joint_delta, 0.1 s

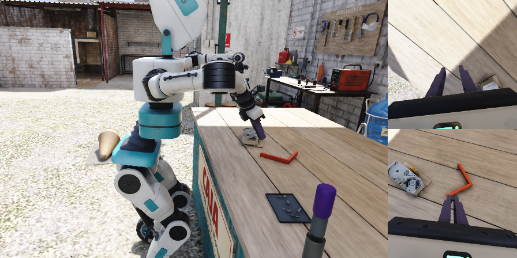R joints 110 51 -113 125 -112 54 66, 489 -135 118, 49 26 -83, 32 -94 -11, 8. L joints 116 65 -109 90 -81 93 78, 478 417 166, 5 2 -100, 81 -59 2, 39. Torso joints 272. Base. Camera 166 -1172 479, 2 95 -31, 100 -2 3

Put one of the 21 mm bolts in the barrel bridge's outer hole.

R482437503504416455496492 L496501505501498501500500 B500500500
